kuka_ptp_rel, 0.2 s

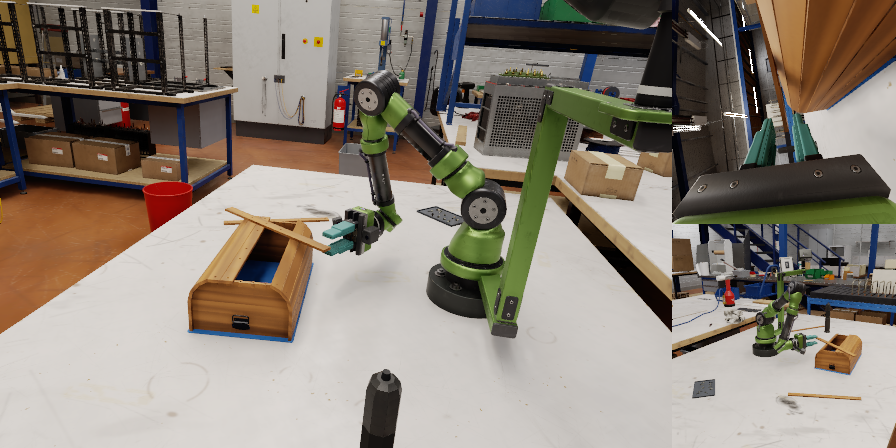R joints 8 47 -26 143 38 139 31, 298 61 116, 49 87 0, 0 0 -100, 26. Camera 163 890 493, 14 -92 -37, -98 -18 7

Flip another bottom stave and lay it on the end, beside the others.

PTP_REL {A1 -1.02, A2 -0.01, A3 0.03, A4 -0.03, A5 1.00, A6 0.13, A7 0.28}
